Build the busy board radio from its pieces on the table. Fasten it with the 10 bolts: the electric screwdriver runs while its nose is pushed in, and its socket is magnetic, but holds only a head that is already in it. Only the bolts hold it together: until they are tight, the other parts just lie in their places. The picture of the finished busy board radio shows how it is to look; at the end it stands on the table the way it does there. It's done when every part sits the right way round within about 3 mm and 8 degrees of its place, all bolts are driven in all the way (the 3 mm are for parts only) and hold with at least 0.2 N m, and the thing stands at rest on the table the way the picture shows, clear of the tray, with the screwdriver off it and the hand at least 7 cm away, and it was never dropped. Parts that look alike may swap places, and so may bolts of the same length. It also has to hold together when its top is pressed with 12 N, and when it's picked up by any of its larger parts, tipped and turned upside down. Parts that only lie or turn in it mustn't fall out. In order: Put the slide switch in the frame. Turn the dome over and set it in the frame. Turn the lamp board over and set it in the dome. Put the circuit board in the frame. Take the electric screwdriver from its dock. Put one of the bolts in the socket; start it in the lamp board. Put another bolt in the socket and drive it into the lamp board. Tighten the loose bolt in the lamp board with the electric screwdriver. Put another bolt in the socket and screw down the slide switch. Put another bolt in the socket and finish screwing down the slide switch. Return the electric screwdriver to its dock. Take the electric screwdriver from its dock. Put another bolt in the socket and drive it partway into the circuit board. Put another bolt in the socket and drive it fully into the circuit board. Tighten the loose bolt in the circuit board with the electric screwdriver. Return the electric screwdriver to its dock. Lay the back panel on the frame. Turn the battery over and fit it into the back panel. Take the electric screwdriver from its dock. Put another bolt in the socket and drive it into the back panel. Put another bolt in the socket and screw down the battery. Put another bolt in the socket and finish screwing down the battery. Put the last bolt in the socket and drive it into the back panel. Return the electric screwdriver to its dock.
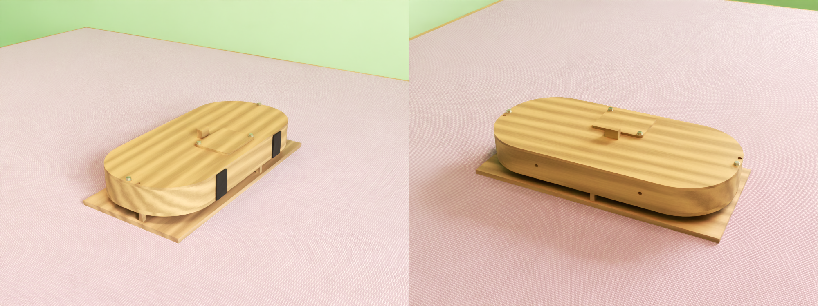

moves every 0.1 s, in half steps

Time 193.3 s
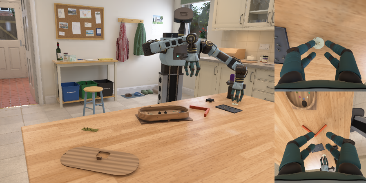C514 R589553587508600502472500596029t519478631i519523631m481523631r481477631e522516626 L687605627499600500574500568023t519519631i519480631m481480631r481520631e707549701

L532474505500426500500
L540480505500414500500
L542484506500406500500
L539484508500410500500
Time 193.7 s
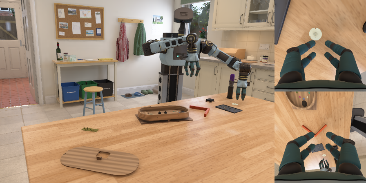C514 R589553587508600502472500596029t519478631i519523631m481523631r481477631e522516626 L694601628499600500527501596023t519519631i519480631m481480631r481520631e708548703

L534486508500420500500
L528488505500438500500
L520490503499456498500
L513492502499472498500
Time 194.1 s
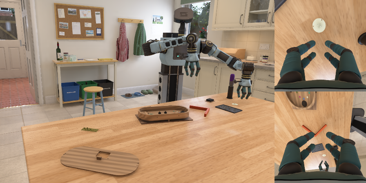C514 R589553587508600502472500596029t519478631i519523631m481523631r481477631e522516626 L699599629499600499491500600023t519519631i519480631m481480631r481520631e709548705

hold
hold
hold
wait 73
L498494501
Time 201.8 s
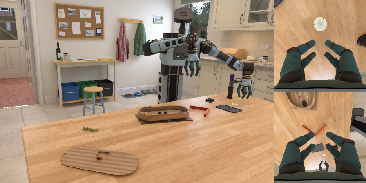C514 R589553587508600502472500596029t519478631i519523631m481523631r481477631e522516626 L699599629500600499488501599023t519519631i519480631m481480631r481520631e709548705

L498490501
L498480501
L500472500e505486493
L500466500
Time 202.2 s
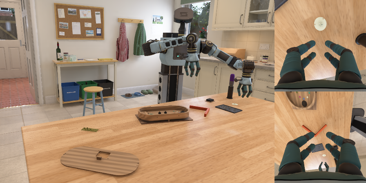C514 R589553587508600502472500596029t519478631i519523631m481523631r481477631e522516626 L699596629500600499488501599023t519519631i519480631m481480631r481520631e709547705

L498464501
L497470502
L497478504
L499488503
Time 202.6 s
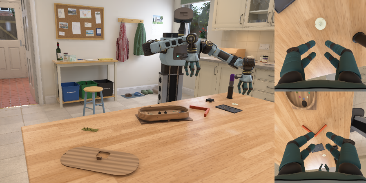C514 R589553587508600502472500596029t519478631i519523631m481523631r481477631e522516626 L699591629500600499488501599023t519519631i519480631m481480631r481520631e710545704

hold
hold
L498498501
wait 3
B501495500
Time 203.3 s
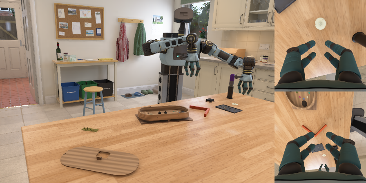C514 R589553587508600502472500596029t519478631i519523631m481523631r481477631e522516626 L699591629500600499488501599023t519519631i519480631m481480631r481520631e710545704

B504484500
B508471500
B512458500
B515448500
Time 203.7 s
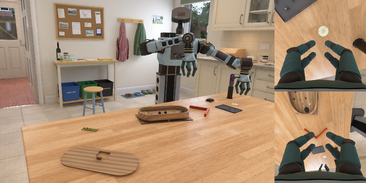C514 R581553582507600502472500596029t519478631i519523631m481523631r481477631e512516621 L690591623499600499488501599023t519519631i519480631m481480631r481520631e701545698

B517441500
B518438500
B518437501
B517440501
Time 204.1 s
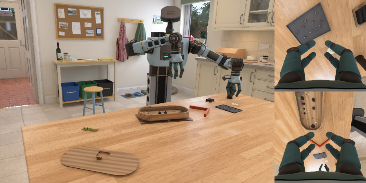C514 R561553569508600502472500596029t519478631i519523631m481523631r481477631e490516607 L671591611500600499488501599023t519519631i519480631m481480631r481520631e679545685

B515446500
B512455500
B509466500
B506479500
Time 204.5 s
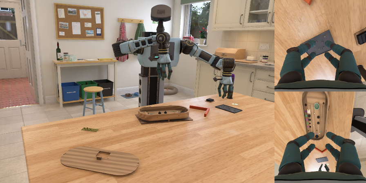C514 R540553557508600502472500596029t519478631i519523631m481523631r481477631e473516596 L650590599500600499487501599023t519519631i519480631m481480631r481520631e662545675

hold
hold
hold
hold
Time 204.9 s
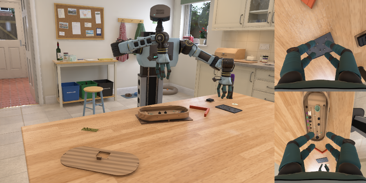C514 R539553556508600502472500596029t519478631i519523631m481523631r481477631e472516595 L649591598500600499487501599023t519519631i519480631m481480631r481520631e660545673

hold
hold
hold
hold
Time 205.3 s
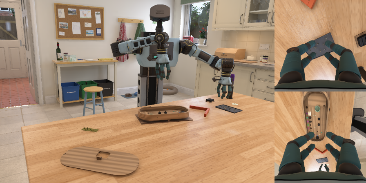C514 R539553556508600502472500596029t519478631i519523631m481523631r481477631e472516595 L649591598500600499487501599023t519519631i519480631m481480631r481520631e660545673

hold
hold
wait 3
L500498504500498500500t500499500i500501500m500501500r500499500
L507500508500494500500t500497499i500505499m500505499r500495499
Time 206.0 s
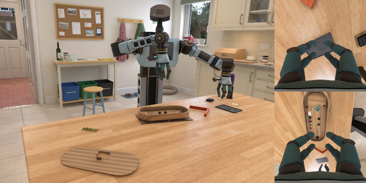C514 R539553556508600502472500596029t519478631i519523631m481523631r481477631e472516595 L649591598500600499487501599023t519519631i519480631m481480631r481520631e660545673

L516504516500484500500t500496499i500506498m500506498r500494498
L533510530500470500500i500506498m500506498
L550516543500456500500t500497500i500504499m500504499r500496499
L565520558500442500500t500498500
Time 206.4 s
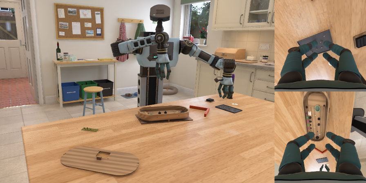C514 R539553556508600502472500596029t519478631i519523631m481523631r481477631e472516595 L653592601500600499476501597014t519516630i519486629m481485629r481515629e662545678

L576524570500432500500i500502500m500502500r500498500
L584524572500426500500t500502501i500497502m500497502r500503502
L589526572500424500500
L588528567500424500500
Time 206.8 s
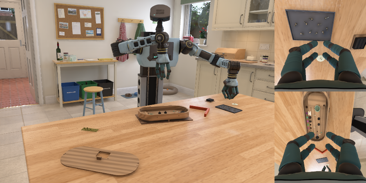C514 R539553556508600502472500596029t519478631i519523631m481523631r481477631e472516595 L668597614499600499436500576014t519516631i519485630m481485630r481515630e665541690

L585530565502426499500
L574532559501436497500
L559534552501448497500
L540536539499464498500
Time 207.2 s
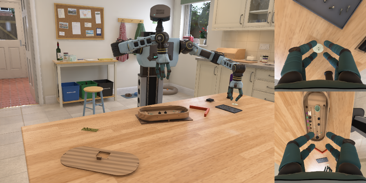C514 R539553556508600502472500596029t519478631i519523631m481523631r481477631e472516595 L680602623500600499412500548016t519516631i519484631m481484631r481516631e667536698

L524532526500478500500
L510524513
L501516506
hold
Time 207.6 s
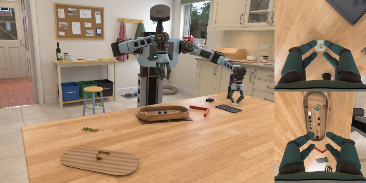C514 R539553556508600502472500596029t519478631i519523631m481523631r481477631e472516595 L685608627500600500407500536016t519516631i519484631m481484631r481516631e667536700

L498502501
hold
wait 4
L497500502
L497502504499502498500
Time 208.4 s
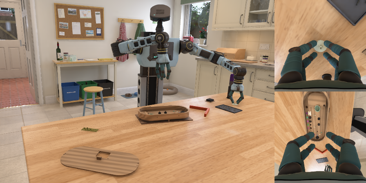C514 R539553556508600502472500596029t519478631i519523631m481523631r481477631e472516595 L685608627500600500407500536016t519516631i519484631m481484631r481516631e667536700

L497506504
L499506503500502500500
L498506501
L498504501
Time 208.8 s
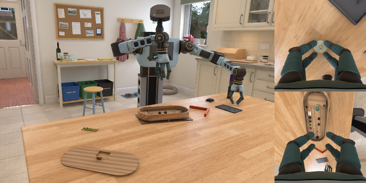C514 R539553556508600502472500596029t519478631i519523631m481523631r481477631e472516595 L685610627500600499407501537016t519516631i519484631m481484631r481516631e667537700

L499504503
L499504503
L499504503
L497506502
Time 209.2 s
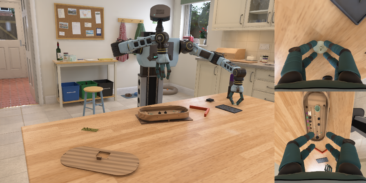C514 R539553556508600502472500596029t519478631i519523631m481523631r481477631e472516595 L685611627500600499407500538016t519516631i519484631m481484631r481516631e666537699

hold
L498498501
L498498501
hold
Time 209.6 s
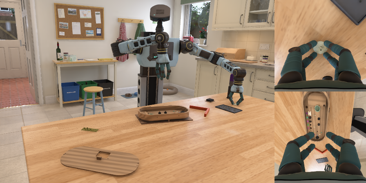C514 R539553556508600502472500596029t519478631i519523631m481523631r481477631e472516595 L685611627500600499407500538017t519516631i519484631m481484631r481516631e666538699

Li500499500
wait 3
L497498502
L497500502
L497502504t500495500i500505500m500505500r500495500
hold
Lt500495500m500505500r500495500
L498502501t500499500i500501500r500495500
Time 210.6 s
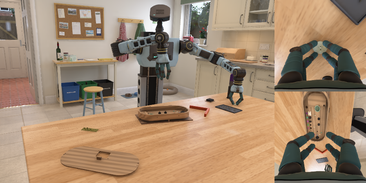C514 R539553556508600502472500596029t519478631i519523631m481523631r481477631e472516595 L685611627500600499407501537012t519514631i519485631m481486632r481513631e666537699

Lt500497498i500505498m500505498r500496498
Lt500495498i500507497m500507497r500494497
hold
hold
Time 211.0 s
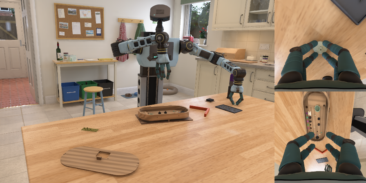C514 R539553556508600502472500596029t519478631i519523631m481523631r481477631e472516595 L685611627500600499407501537011t519513631i519486631m481486631r481513631e666538699

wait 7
L498500501
L498496501
L497492502
L497484502
L498472501
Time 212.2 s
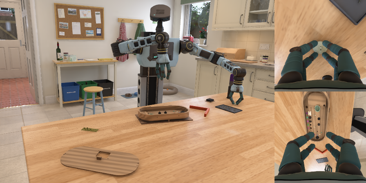C514 R539553556508600502472500596029t519478631i519523631m481523631r481477631e472516595 L685610627500600499407500537011t519513631i519486631m481486631r481513631e667537700

L498464501
L500456500
L498454501
L498456501
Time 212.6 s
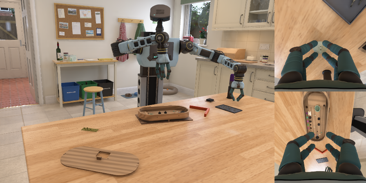C514 R539553556508600502472500596029t519478631i519523631m481523631r481477631e472516595 L685603627500600499407501538011t519513631i519486631m481486631r481513631e667534700

L499462503
L499470503
L498478501
hold
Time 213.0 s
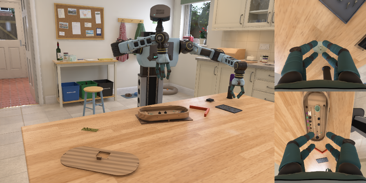C514 R539553556508600502472500596029t519478631i519523631m481523631r481477631e472516595 L685598627500600499407500538011t519513631i519486631m481486631r481513631e668531701

L498494501
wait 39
L497498502
R497500504501506497500 L494496501
R498502505503512496500 L489494501499498498500
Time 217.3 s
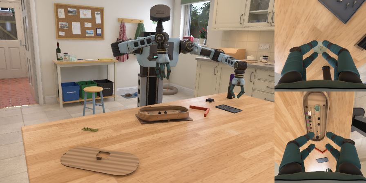C514 R539553556508600502474500597029t519478631i519523631m481523631r481477631e472516595 L685597627500600499407500537011t519513631i519486631m481486631r481513631e668531701

R500504509506522494500 L481492499499496498500
R502506512509532492500 L473490497500492500500
R503508517512544489500 L462488494500490500500
R505512520515556487500 L453486490500488500500
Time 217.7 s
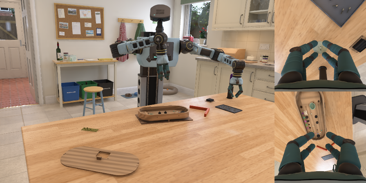C514 R540554558514599505494496600029t519478631i519523631m481523631r481477631e470518596 L680596626501600499406501533011t519513631i519486631m481486631r481513631e668531701

R506514527521570484500 L445484487500486500500
R509516532527578483500 L439484486500482500500
R511518533532586480500e465524515 L436484488500480500500
R514518533537592479500 L432484490501480502500
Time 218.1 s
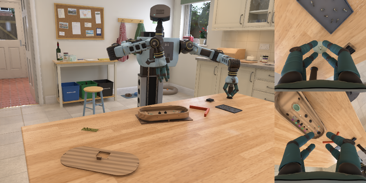C514 R542557564528595510538479590029t519478631i519523631m481523631r481477631e465522598 L670593624501600499403501523011t519513631i519486631m481486631r481513631e668533700

R514520533542594481500 L431482488501480502500
R512522534548592482500 L429480485500478500500
R511524533553590484500 L429480485500478500500
R512524534556588485500e464524522 L427480488500478500500
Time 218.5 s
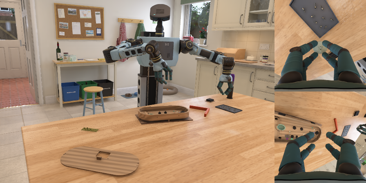C514 R545561570545588516574453548029t519478631i519523631m481523631r481477631e458527601 L658590621501600500401501510011t519513631i519486631m481486631r481513631e667536697

R512524534558586486500 L427480488498478501500
R513524536562584488500 L427480488498478501500
R512524537567580488500 L426478487500478500500
R512524537572578489500 L426480487501480502500
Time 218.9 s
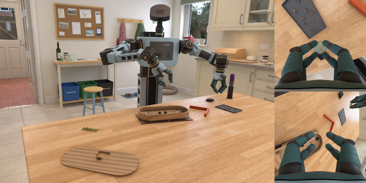C514 R548565577560577521580441488029t519477631i519523631m481523631r481477631e452531606 L645587619502600500400502497011t519513631i519486631m481486631r481513631e665541692

R512524534575574490500 L426482487501480502500
R512524534577570491500e474516524 L426484487501480502500e487522457
R513524536580566492500 L429484487498478501500e492510457
R512524537581564493500 L431484488499480503500e494500457
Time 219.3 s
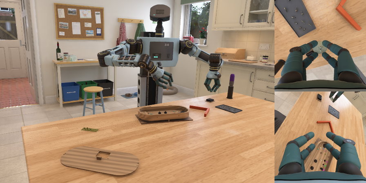C514 R551569583574563525560457433029t519477631i519523631m481523631r481477631e447534610 L633584616501600500401501485011t519513631i519486631m481486631r481513631e663545685

R512524537585560496500 L437484490498482505500e494498464
R512524537588556497500 L441486489497484511500
R514524538591552495500 L447488491497486515500
R516524537592548496500 L449490492496490521500
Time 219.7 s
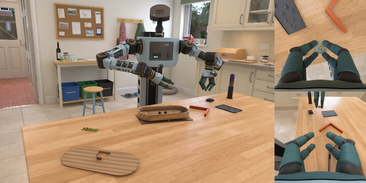C514 R554572589584547528531500405029t519477631i519523631m481523631r481477631e444537614 L623582614495600499403495475011t519513631i519486631m481486631r481513631e661546680

R517524539595544497500 L454492491493492525500
R514522538598540498500 L457496492492494527500
R514522538598536498500 L464500493491496533500
R513522536598530500500e502528512 L469500494490498535500
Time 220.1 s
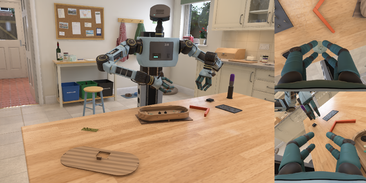C514 R557575595591529529509554416029t519477631i519523631m481523631r481477631e443542617 L615581612479598494406478473011t519513631i519486631m481486631r481513631e660548680

R516522537598524500500e508540518 L474500494488500536500
R519524538598520500500e513556527 L474500494488500536500
R521522534591518499500e519570538 L475500493489500538500
R525520532582514500500e523570540 L476502495489500538500
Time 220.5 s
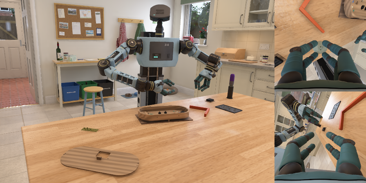C514 R560578600594514530502588453029t519477631i519523631m481523631r481477631e445550621 L611581611461591488412459475010t519512631i519486631m481486631r481513631e660550686

R529514527571510499500e526564538 L476502495489500538500e491520528
R530512525559506499500e528556533 L474502494488500536500
R528508521546504500500e527548528 L471502493488500536500
R524506519534504499500 L471502493488500536500
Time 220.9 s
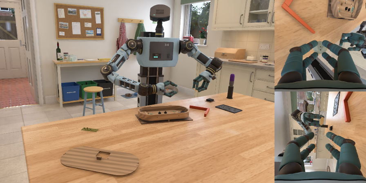C514 R566581604596502529500600493029t519477631i519523631m481523631r481477631e450560627 L605582609439578483425437478010t519512631i519486631m481486631r481513631e659553690

R522504515521502500500e521528518 L469500494489500538500
R519502513511502499500 L469500494489500538500
R514500508 L471502493488500536500
R510500506 L471502493490500535500
